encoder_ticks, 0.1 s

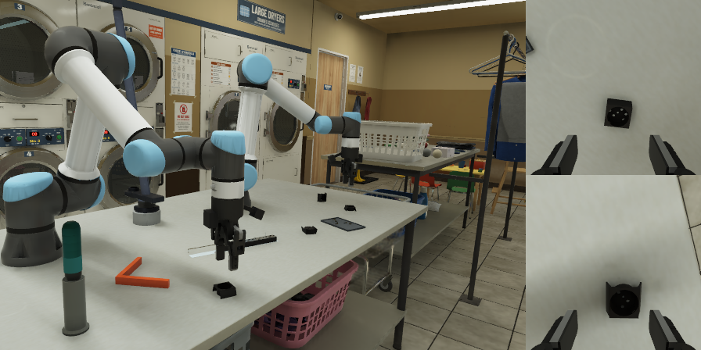R joints 8 21 106 127 89 -62, 598 -205 844, 0 1 -100, 94 -34 0, 62. L joints -52 6 116 123 90 -4, 463 713 896, 1 1 -100, -73 68 0, 62. Camera 1199 -854 1196, -60 78 -17, 79 62 4
2142,2284,3257,3491,3065,1344,62,1462,2118,3371,3443,3070,1997,62

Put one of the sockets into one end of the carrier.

2128,2305,3258,3511,3072,1334,62,1462,2118,3371,3443,3070,1997,62
